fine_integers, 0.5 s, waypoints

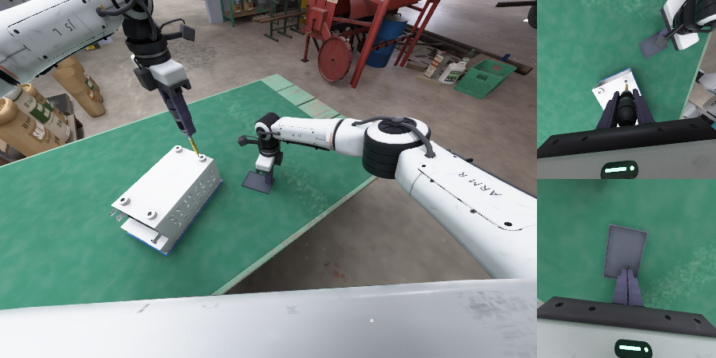R 551 -27 15, 0 0 -100, 93 -36 0, 1. L 563 203 274, 0 -1 -100, -68 -73 1, 30. Base. Camera 143 -4 592, 58 -3 -81, -5 -100 0
55105,-2741,1507,25869,17806,-89,64,56254,20295,27413,29159,-11448,0,2956,0,0,0

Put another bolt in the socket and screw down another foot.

55051,-2737,1412,25870,17818,-134,4,56252,20294,27495,29160,-11449,1,0,-2,9,6
